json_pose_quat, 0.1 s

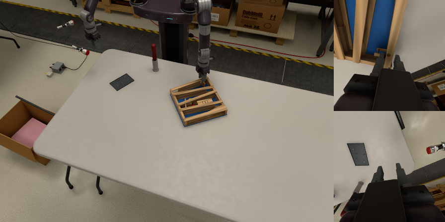R 462 -350 227, 0 0 -100, -37 -93 0, 38. L 398 373 61, -1 0 -100, -74 -67 0, 30. Base. Camera 1702 611 1372, -58 -23 -78, -31 95 -4
{"right": {"position": [0.462, -0.350, 0.227], "rotation": [0.000, -0.982, 0.189, 0.002], "gripper": 0.038}, "left": {"position": [0.398, 0.373, 0.061], "rotation": [0.001, -0.913, 0.407, 0.004], "gripper": 0.030}, "base": [0.000, 0.000, 0.000]}

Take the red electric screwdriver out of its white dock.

{"right": {"position": [0.462, -0.350, 0.226]}, "left": {"position": [0.399, 0.373, 0.077], "rotation": [0.002, -0.913, 0.407, 0.003]}}
